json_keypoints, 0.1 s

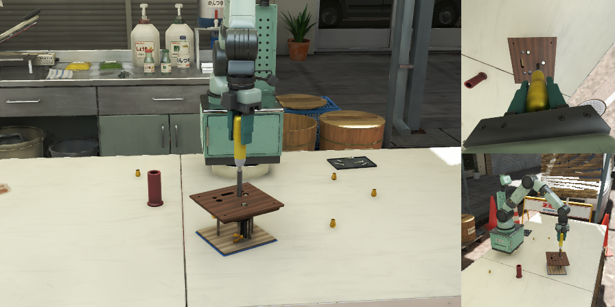R 508 -58 279, 1 0 -100, 82 57 0, 35. Camera 1838 -210 707, -94 9 -33, 9 100 1
{"arm": {"points": [506.9, -57.3, 399.3, 485.1, -73.7, 279.3, 530.0, -42.2, 279.4]}}

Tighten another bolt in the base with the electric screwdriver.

{"arm": {"points": [510.1, -54.9, 399.3, 492.5, -68.3, 279.3, 529.2, -42.6, 279.4]}}
